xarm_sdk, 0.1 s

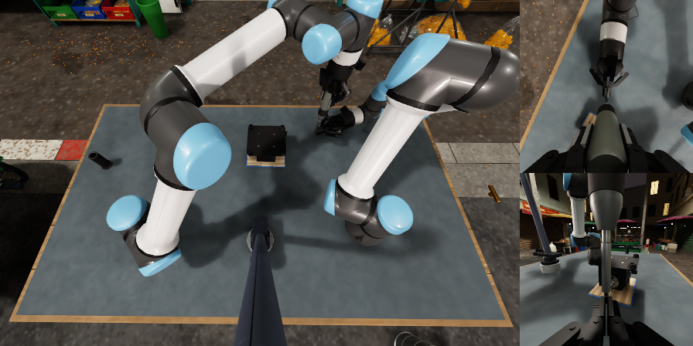R 456 -259 109, -37 92 -12, 93 37 0, 2. L 446 -235 311, 1 -1 -100, -88 -47 0, 36. Camera -99 0 842, 43 0 -90, 1 -100 0
right.set_servo_cartesian([455.5, -258.6, 108.7, -179.8, -83.1, 111.6])
right.set_gripper_position(17)
left.set_servo_cartesian([446.3, -235.4, 311.0, 179.9, -0.9, -62.1])
left.set_gripper_position(354)

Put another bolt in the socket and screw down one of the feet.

right.set_servo_cartesian([456.6, -259.2, 110.8, -178.7, -79.1, 110.6])
right.set_gripper_position(0)
left.set_servo_cartesian([446.3, -235.5, 312.2, 179.9, -0.9, -62.1])
left.set_gripper_position(264)
